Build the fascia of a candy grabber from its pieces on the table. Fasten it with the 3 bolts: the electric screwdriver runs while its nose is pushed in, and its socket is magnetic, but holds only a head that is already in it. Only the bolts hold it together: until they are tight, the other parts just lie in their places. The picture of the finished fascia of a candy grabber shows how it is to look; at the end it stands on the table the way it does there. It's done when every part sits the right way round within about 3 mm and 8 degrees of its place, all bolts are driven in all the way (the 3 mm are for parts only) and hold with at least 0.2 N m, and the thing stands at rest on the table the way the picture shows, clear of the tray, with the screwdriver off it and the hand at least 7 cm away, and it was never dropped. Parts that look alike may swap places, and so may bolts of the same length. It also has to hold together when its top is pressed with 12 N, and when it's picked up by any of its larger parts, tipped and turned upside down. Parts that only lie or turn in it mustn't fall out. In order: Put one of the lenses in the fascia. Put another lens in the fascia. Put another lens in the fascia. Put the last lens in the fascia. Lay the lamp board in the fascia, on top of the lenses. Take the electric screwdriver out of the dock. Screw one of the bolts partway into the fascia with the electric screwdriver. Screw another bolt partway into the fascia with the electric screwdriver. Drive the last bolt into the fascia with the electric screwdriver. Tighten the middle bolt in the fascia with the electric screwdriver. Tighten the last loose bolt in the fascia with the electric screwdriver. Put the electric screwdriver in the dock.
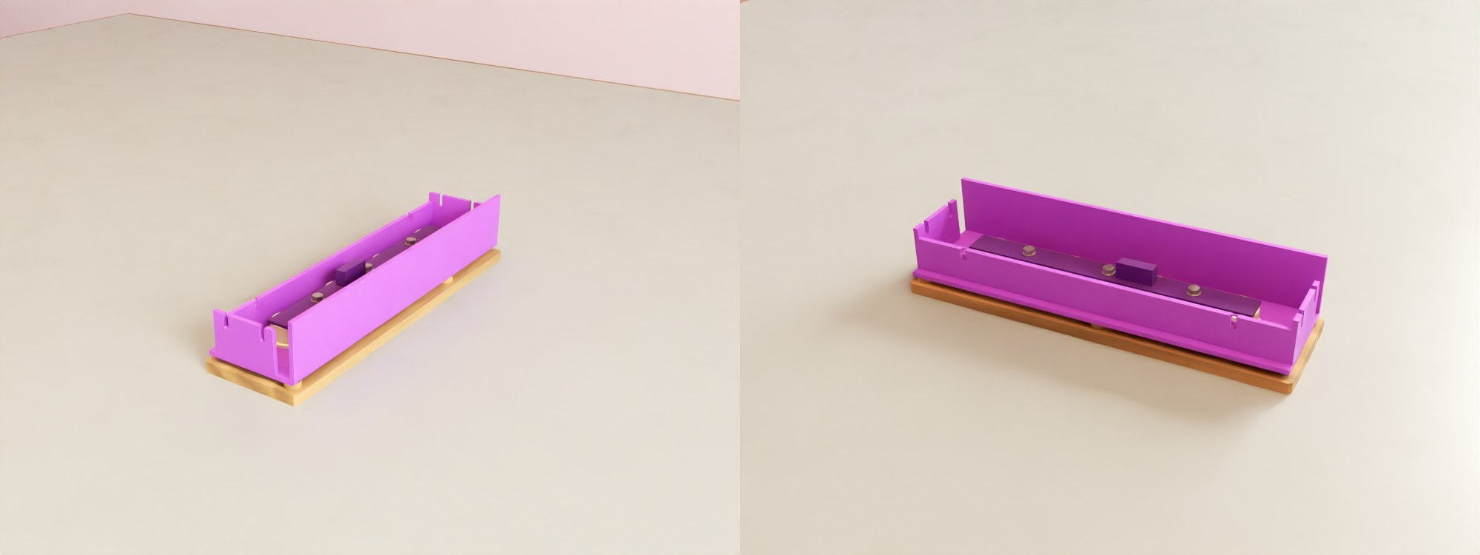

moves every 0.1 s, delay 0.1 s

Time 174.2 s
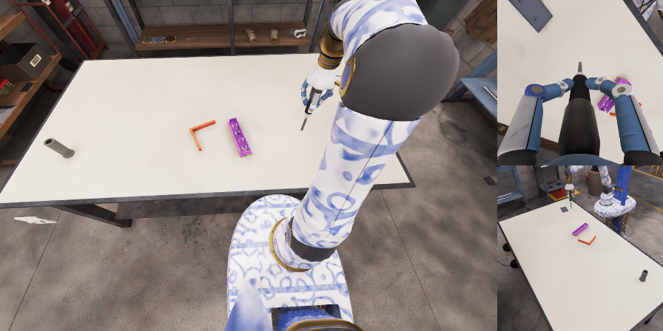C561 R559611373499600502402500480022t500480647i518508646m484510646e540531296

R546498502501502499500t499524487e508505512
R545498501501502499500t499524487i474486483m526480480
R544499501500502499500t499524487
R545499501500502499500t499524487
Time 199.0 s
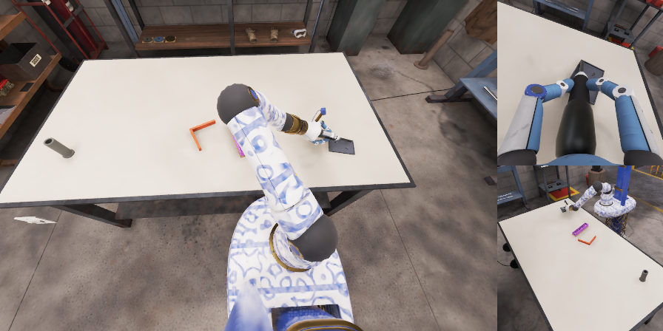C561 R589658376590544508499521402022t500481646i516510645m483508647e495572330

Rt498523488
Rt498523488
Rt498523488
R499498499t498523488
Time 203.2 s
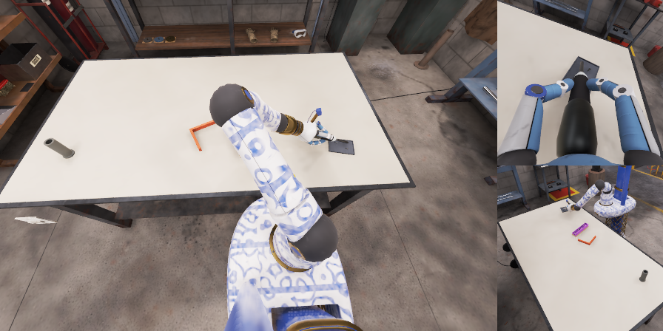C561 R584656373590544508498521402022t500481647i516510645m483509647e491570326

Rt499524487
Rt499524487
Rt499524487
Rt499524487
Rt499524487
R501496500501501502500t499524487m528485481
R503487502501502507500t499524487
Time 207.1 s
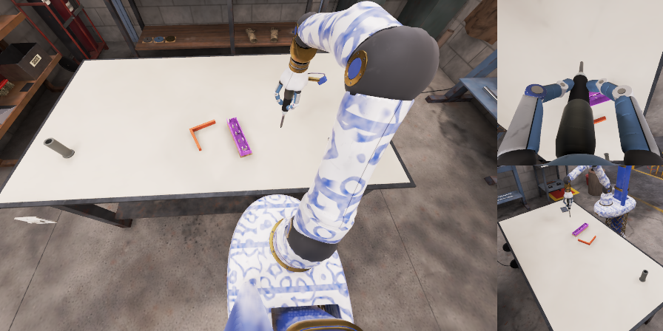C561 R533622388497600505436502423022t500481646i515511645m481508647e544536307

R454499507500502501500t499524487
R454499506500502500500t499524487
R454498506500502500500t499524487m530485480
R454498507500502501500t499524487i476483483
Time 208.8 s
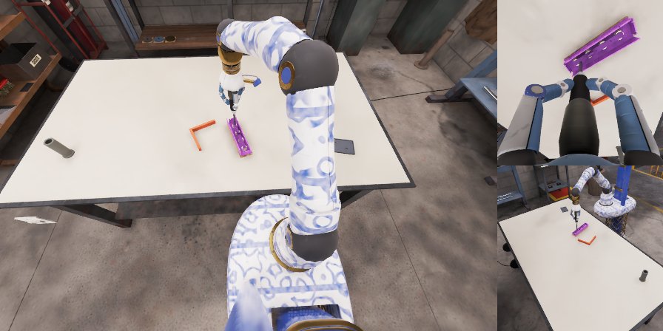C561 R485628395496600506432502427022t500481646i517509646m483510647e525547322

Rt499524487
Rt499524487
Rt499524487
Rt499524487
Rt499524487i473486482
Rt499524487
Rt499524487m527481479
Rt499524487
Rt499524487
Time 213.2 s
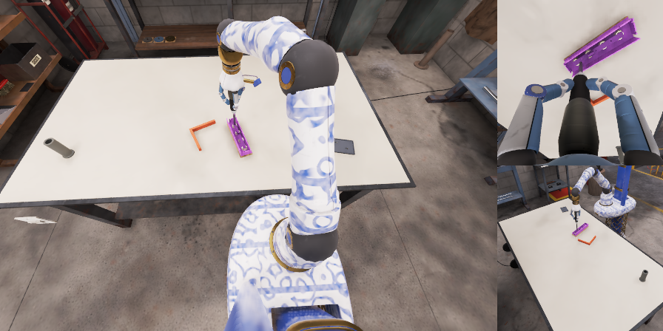C561 R485628395496600506432502427022t500481646i517509646m483510646e525547322

Rt499524487
Rt499524487m527481480
Rt499523487i474485483m528482480
Rt499523487
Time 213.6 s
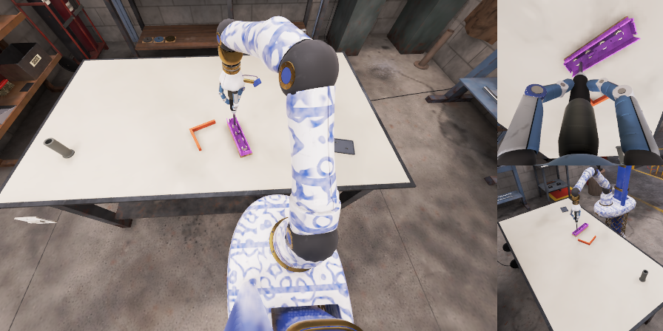C561 R485628395496600506432502427022t500481646i515511646m482508647e525547322

Rt499523487i476483482
Rt499523487m530484480
Rt499523487
Rt499524487
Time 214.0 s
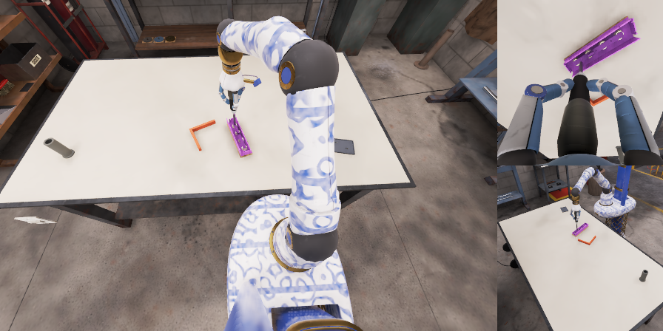C561 R485628395496600506432502427022t500481646i516510646m482508647e525547322

Rt499524487
Rt499524487
Rt499523487i476483482
Rt499523487m530484479
Rt499523488m530485480
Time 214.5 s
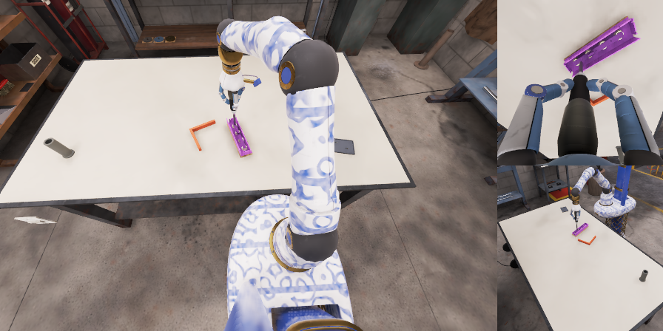C561 R485628395496600506432502427022t500481646i516510646m483509647e525547322

Rt499523488m529484480
Rt499524487
Rt499524487i473486482m527481480
Rt499524487
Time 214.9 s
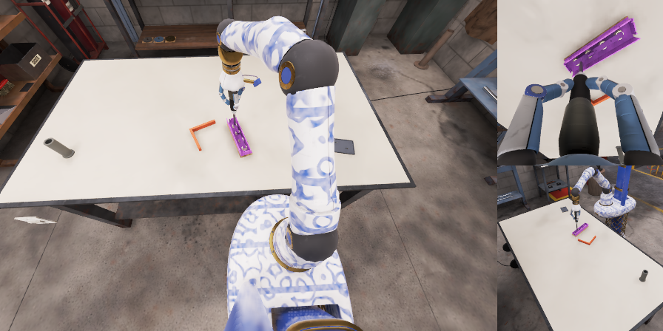C561 R485628395496600506432502427022t500481646i518508646m485511646e525547322

Rt499524487i472487482
Rt499524487
R500498499t499523487
R500497499498501500500t499523487
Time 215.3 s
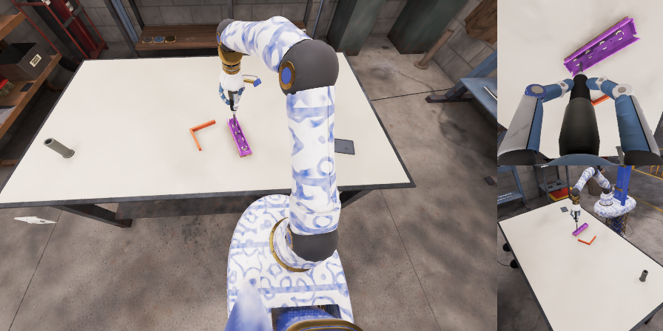C561 R485628395496600506432502427022t500481646i518509646m484511646e525547322

R501496498497501499500t499523487m527480479
Rt499524487
Rt499524487
Rt499524487m526481480
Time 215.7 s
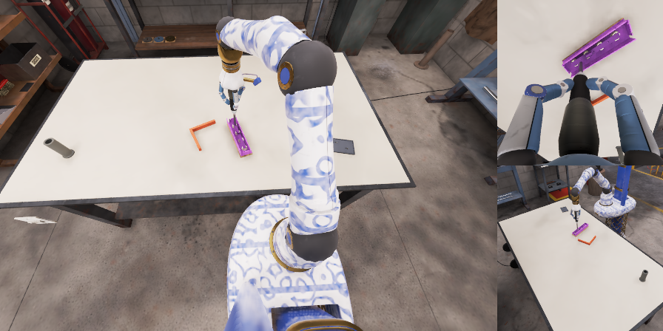C561 R485628395497600503431500428022t500481646i517509646m484510646e525548323

R500499500t499523487
Rt499523487i473487482
Rt499524487
Rt499524487
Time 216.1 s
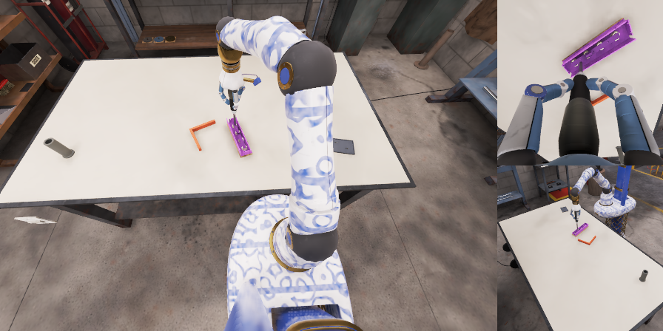C561 R485628395497600503431500428022t500481646i517509646m484510646e525548323

Rt499524487m527481480
Rt499523487
Rt499523487i475484483
Rt499523487
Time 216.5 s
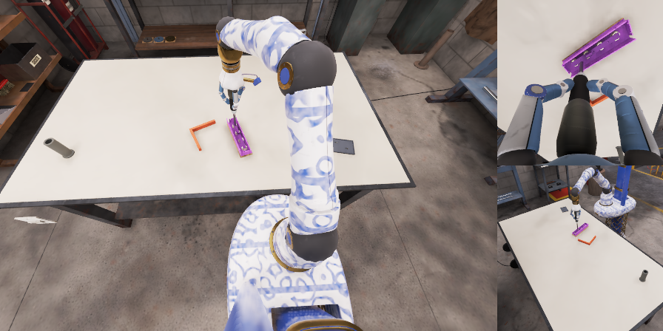C561 R485628395497600503431500428022t500481646i515511645m482508647e525548323

Rt499523487m529484480
Rt499523487i476483483
Rt499523487
Rt499523487m529484480
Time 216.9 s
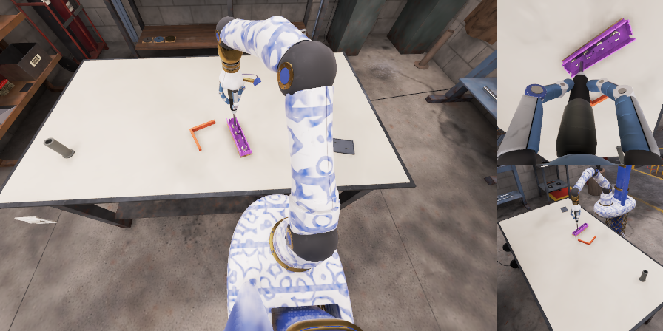C561 R485628395497600503431500428022t500481646i516511645m482508646e525548323

Rt499524487
Rt499524487m529484480
Rt499523487
Rt499523487i475483483
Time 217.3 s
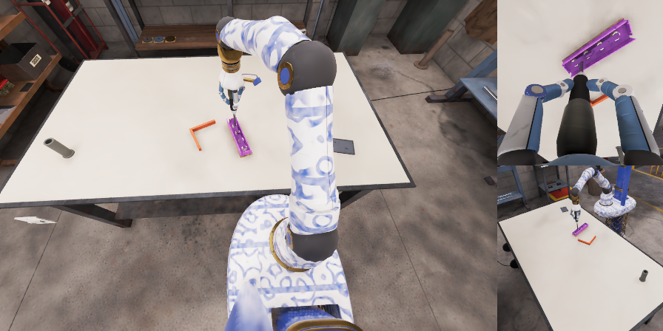C561 R485628395497600503431500428022t500481646i516510645m483509646e525548323

Rt499523487i475484483
Rt499524487
R501500500t499524487m528481480
R502502500t499524487i474486483
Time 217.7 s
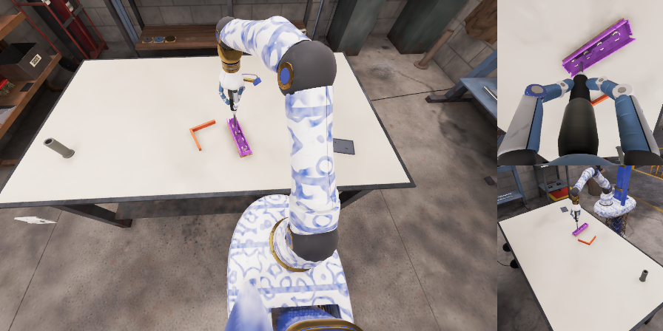C561 R485628395497600503431500428022t500481646i517509646m484510646e525548323

R503503500t499523487
R502503500t499524487
R501503500t499524487
R500502500t499524487
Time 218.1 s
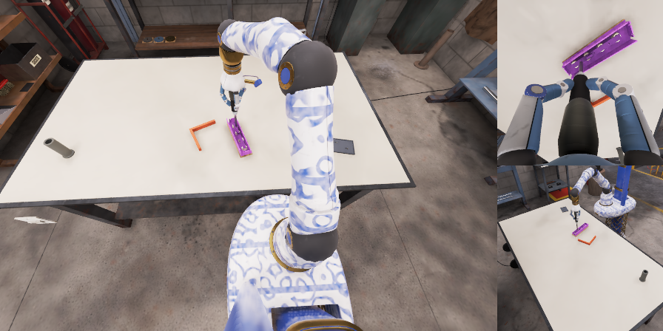C561 R486630395497600503431500428022t500481646i517509646m484510646e525548323

R500501500t499524487
Rt499524487m527481479
Rt499524487i473486483
R500499499t499524487
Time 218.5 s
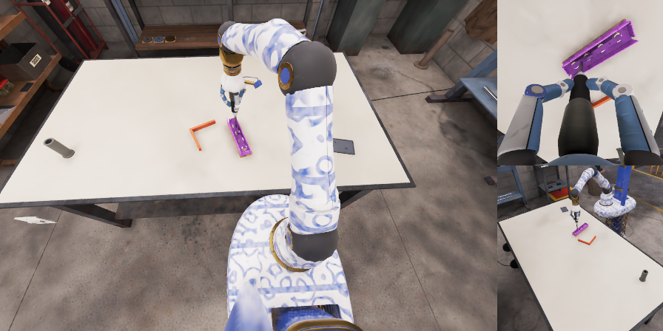C561 R486631395497600503431500428022t500481646i517509646m484510646e525548323

R500500499t499524487
R500500500t499524487m527481480
R500500500t499524487
Rt499524487
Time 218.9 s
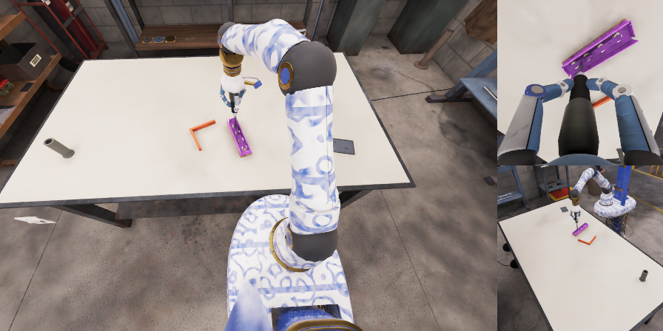C561 R486631395497600503431500428022t500481646i517509646m483510646e525548324

R500500499t499524487m527480480
Rt499524487i473486483
Rt499523487
R500499500t499523487i474486483m527481480
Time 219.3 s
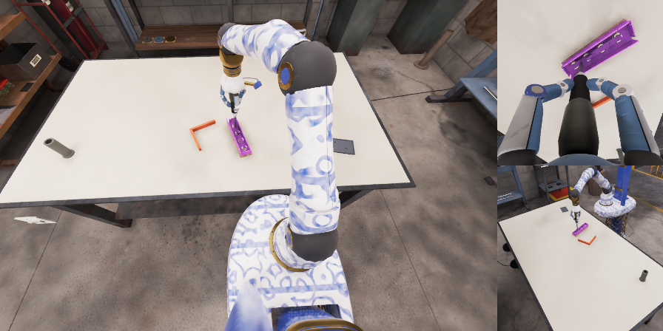C561 R486631395497600503431500428022t500481646i516510646m482509646e525548324

Rt499524487i475484483
Rt499523487m529484480
Rt499523488i476483483
Rt499523488
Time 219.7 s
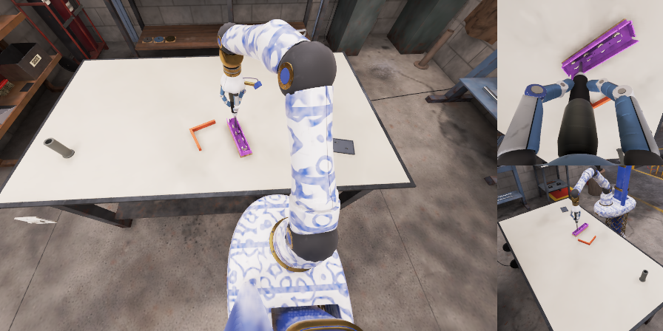C561 R486631395497600503431500428022t500481646i515511645m482508647e525548324

Rt499524487m529484480
Rt499524487
Rt499523487i476483483
Rt499523488
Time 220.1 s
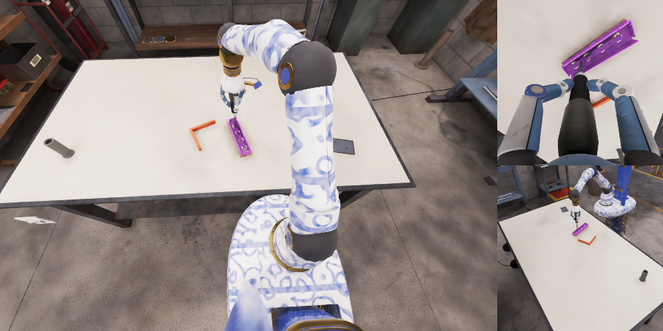C561 R486631395497600503431500428022t500481646i516510646m482509647e525548324

Rt499523488m529484480
Rt499523488
Rt499523488
Rt499524487
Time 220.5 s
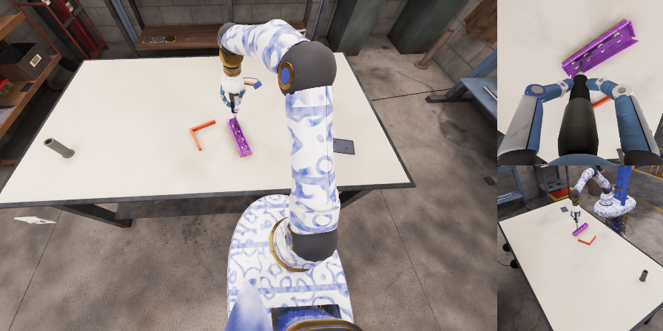C561 R486631395497600503431500428022t500481646i517509646m484510646e525548324

Rt499524487m528482480
Rt499524487
Rt499524487
Rt499524487
Rt499524487i474486483m527481480
Rt499524487
Rt499524487
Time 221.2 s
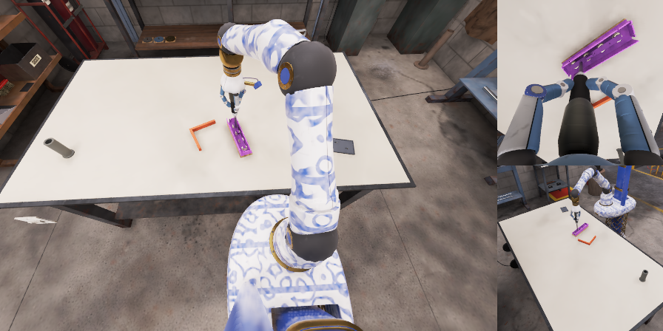C561 R486631395497600503431500428022t500481646i517509646m484510646e525548324

Rt499524487
Rt499524487
Rt499524487
Rt499524487
Rt499524487
Rt499524487
Rt499524487
Rt499524487
Rt499524487m528481479
Rt499524487
Rt499523487
Rt499523487
Rt499524487i474486483
Rt499524487
R499499500499500499500t499524487
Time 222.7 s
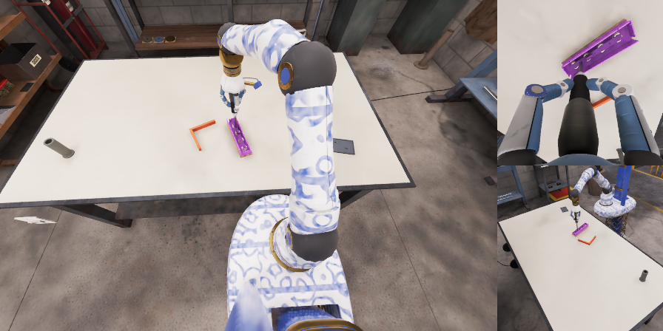C561 R486631395497600503431500428022t500481646i517509646m483510646e525548324

R498500499498500498500t499518491i480489488m522485486
R498501499498500498500t500506497i493496497m508495496
R500501500t500499500i501500500m500501500
R501502500t500499500i501500500m499501500
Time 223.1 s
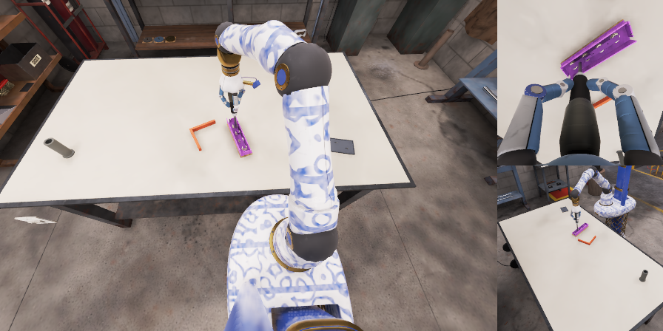C561 R485631395500600501431500428024t500480646i517510646m482510647e524550325

R501504500t500498500i501500500m499501500
Rt500498500i502501500m499501500
R500502500t500498500m499501500
Rm499501500
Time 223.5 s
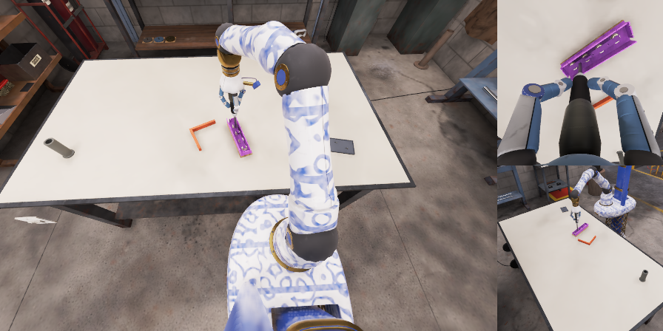C561 R485632395500600501431500428029t500477647i520511646m480512647e524550325

hold
Rm499500500
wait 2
Rt500499500
Rt500504500i497499501m504498500
Rt500505500i496498501m505497500
Rt500505500i496498500
Rt500502499i498499499m503498499
Rt500511495i487492493m514492492
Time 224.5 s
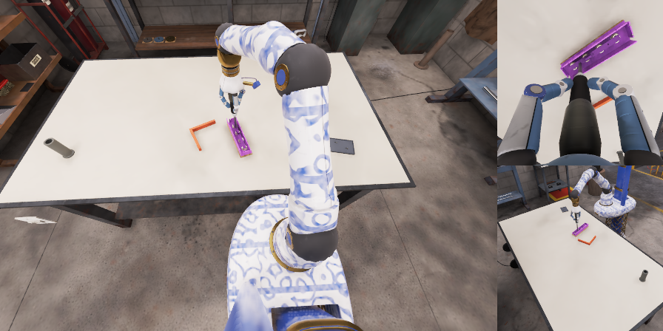C561 R485632395500600501431500428026t500479647i518511647m481511648e524550325

Rt500519490i477486485m524486484
Rt500524487i471483480m530483479
Rm529483480
Ri472485481m528483480
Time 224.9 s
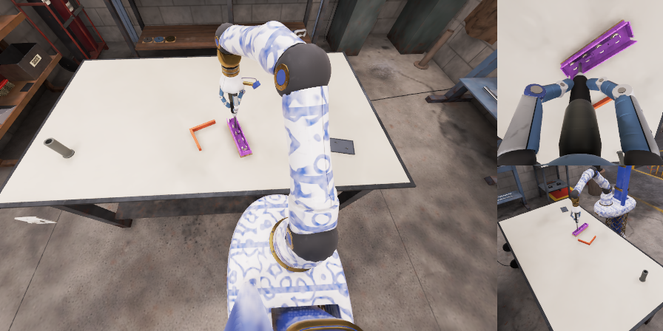C561 R485632395500600501431500428023t500481646i517509646m483510646e524550325

hold
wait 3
Rm527482480
hold
hold
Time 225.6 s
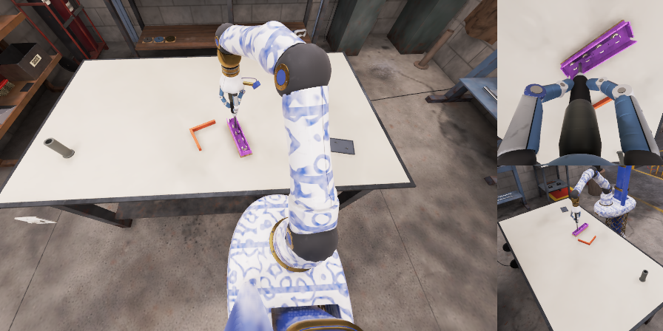C561 R485632395500600501431500428023t500481646i517509646m483510646e524550325

hold
hold
hold
hold
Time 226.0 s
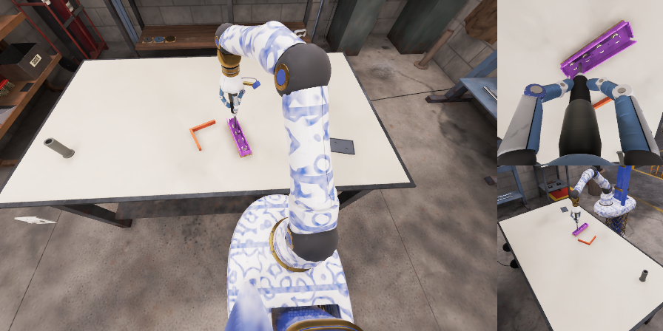C561 R485632395500600501431500428023t500481646i517510646m483510646e524550325

hold
hold
hold
hold
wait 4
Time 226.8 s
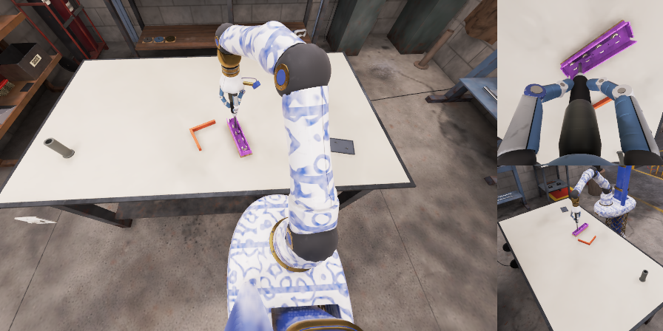C561 R485632395500600501431500428023t500481646i516510646m483510646e524550325

hold
hold
hold
hold
hold
hold
hold
hold
Ri473484482
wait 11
Ri474484482
hold
hold
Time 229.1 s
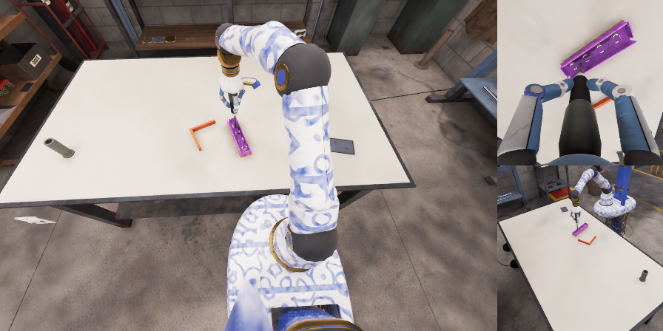C561 R485632395500600501431500428023t500481646i516510646m483510646e524550325

hold
Ri473484482
R500500501
hold
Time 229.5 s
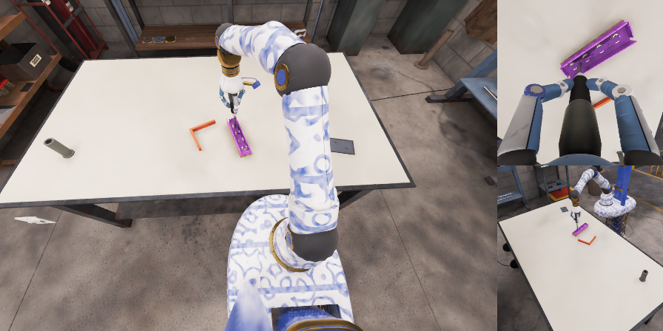C561 R485632395500600501431500428023t500481646i517509646m483510646e524550325

hold
R501501501
hold
R501500501
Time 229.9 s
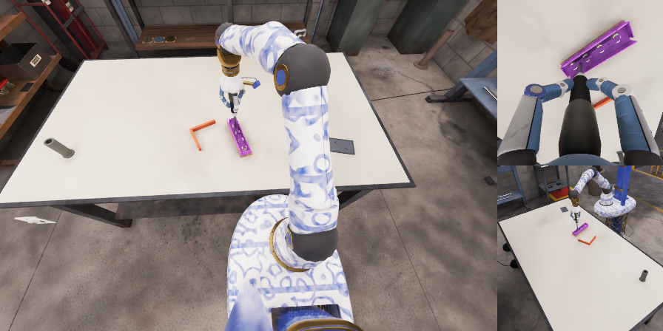C561 R486632395500600501431500428023t500481646i517509646m483510646e524550325

R500500501i473485482
R499500500m527481480
R499501499
R500501499
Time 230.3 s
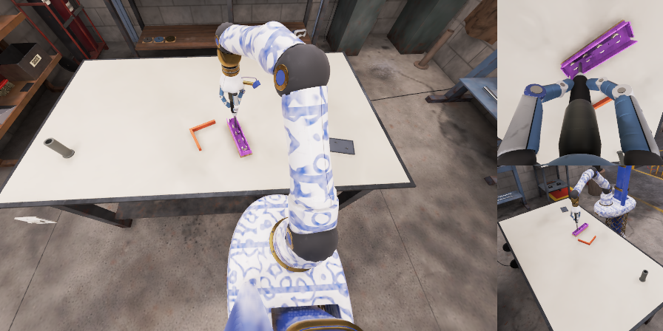C561 R485632395500600500431500428023t500481646i517509646m483510646e523550325

R501500499
hold
R501501500
R501501501
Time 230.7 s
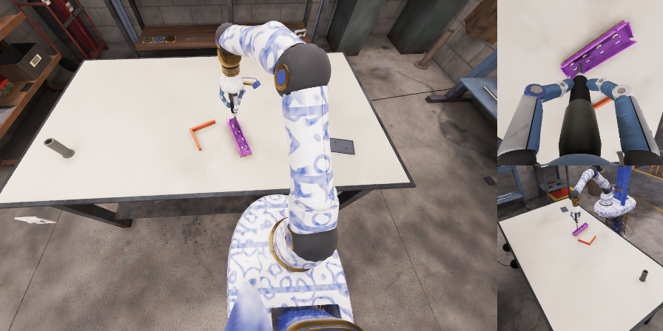C561 R486632395500600501431500428023t500481646i516510646m483509646e524550325

R500500502
hold
R500501500m528483480
Ri474483482
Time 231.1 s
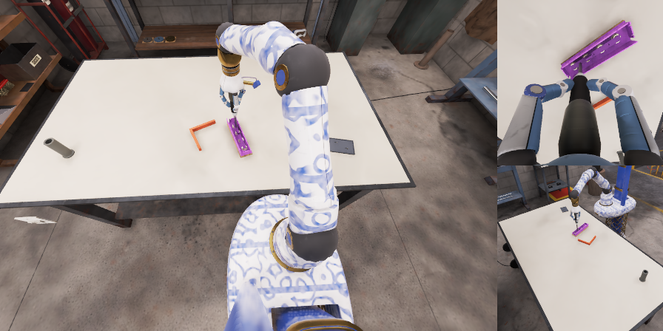C561 R486632395500600500431500428023t500481646i516510646m482509646e524550325

R500500499
hold
R499500499
hold
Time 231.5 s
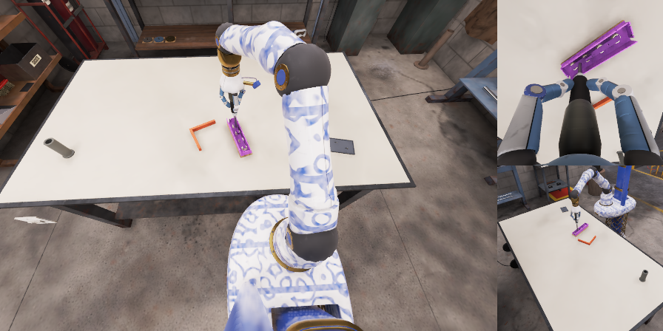C561 R486632395500600501431500428023t500481646i516510646m483510646e524550325

R500501499
R501501500
R501500501
hold
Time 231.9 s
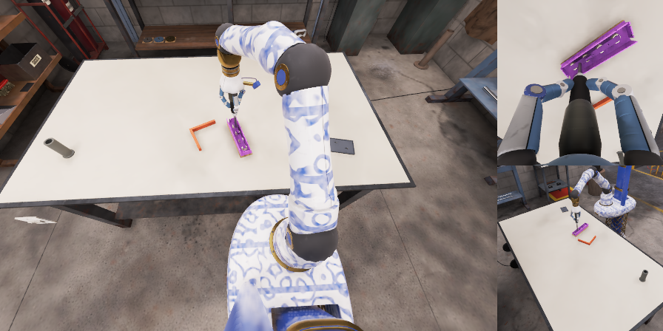C561 R486632395500600501431500428023t500481646i517509646m483510646e524550325

R500501501
hold
R499500500
R499500499
Ri473485482
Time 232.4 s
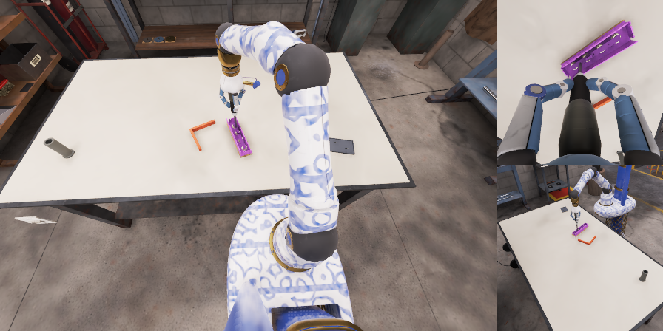C561 R485632395500600501431500428023t500481646i517509646m483510646e524550325

R500501499
Rm527481480
R501500500
hold
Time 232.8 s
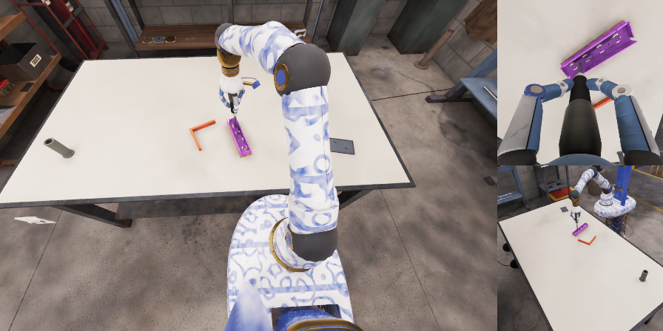C561 R485632395500600501431501428023t500481646i517509646m483510646e523550325

hold
Rm528482480
hold
Ri474483482m528483480e506502504
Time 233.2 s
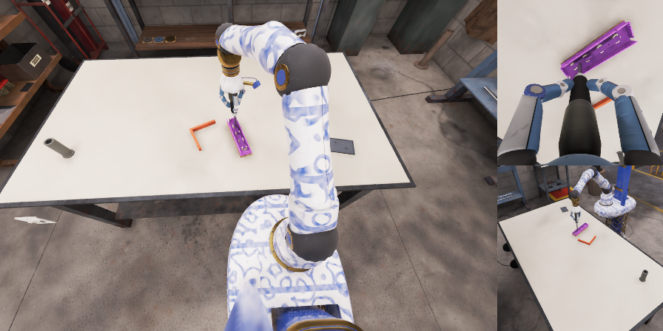C561 R486632395500600501431500428023t500481646i516510646m482509646e524550325

hold
Ri475483482
hold
Rm529484480
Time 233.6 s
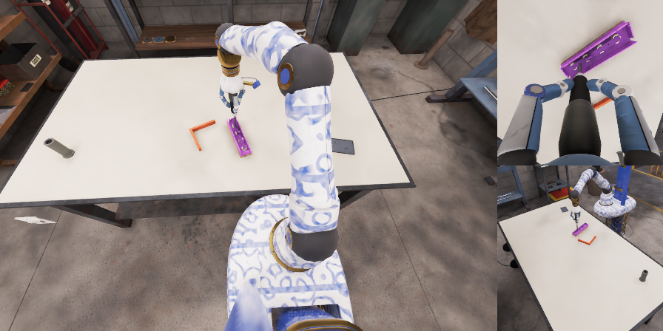C561 R486632395500600501431500428023t500481646i516510646m482509646e525551326

hold
Ri475483482
hold
Ri474484482m527482480
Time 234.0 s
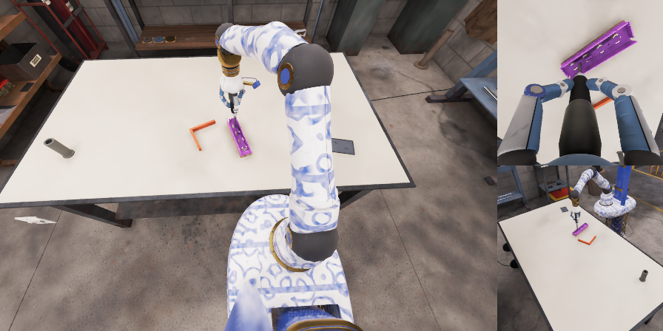C561 R486632395500600501431500428022t500481646i517509646m483510646e525550326

hold
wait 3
R500501501i473485482
hold
R501500502m527481480
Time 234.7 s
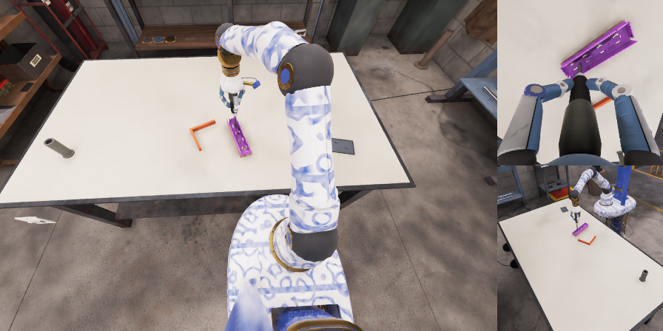C561 R486632395500600501431500428022t500481646i517509646m483510646e525551326

R500500501
R499501500
Ri474484482
R499499498m528482480
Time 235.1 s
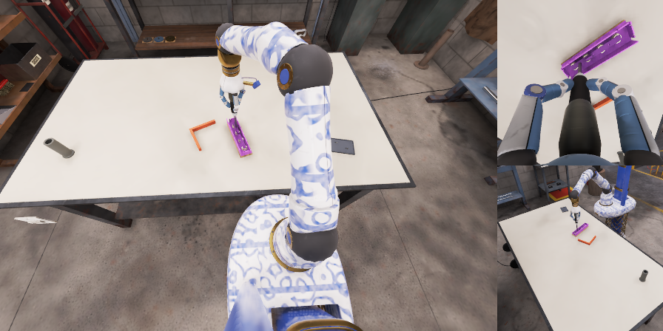C561 R486632395500600501431500428023t500481646i516510646m483509646e525551326

R501499498m528483480
hold
R502499500
R502499501
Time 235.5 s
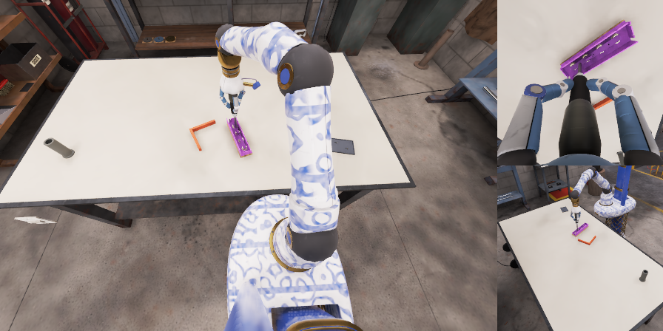C561 R486633395500600501431500428023t500481646i516510646m483509646e525551326

R501500501
R500500501
R499500501
hold
